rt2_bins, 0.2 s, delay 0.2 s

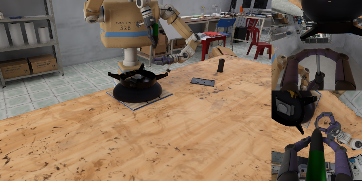R 373 51 274, 25 24 -94, -71 70 -1, 26, tips 0 -21 145, 0 21 146. L 369 42 143, 18 -98 0, 98 18 0, 0, tips 0 7 130, 0 -6 130. Base. Camera 1518 -424 542, -86 26 -43, 30 96 0

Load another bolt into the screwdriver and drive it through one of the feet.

0 128 128 126 128 128 128 233 128 128 128 128 128 128 128 128 128 128 128 128 255 128 128 128 128 128 128 128 128 128
